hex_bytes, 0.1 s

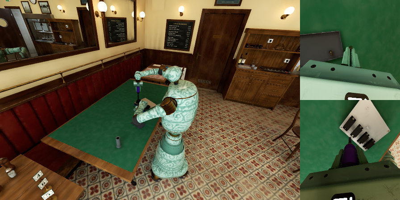R -120 737 1446, 0 100 0, 99 0 14, 37. L -139 935 1163, -48 88 5, -45 -29 84, 4. Base. Camera 996, 2 52 86, 100 -4 0

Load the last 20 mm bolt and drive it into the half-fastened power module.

70B78D7F8800800800C0881B8408157648FE8CBFFF800800800
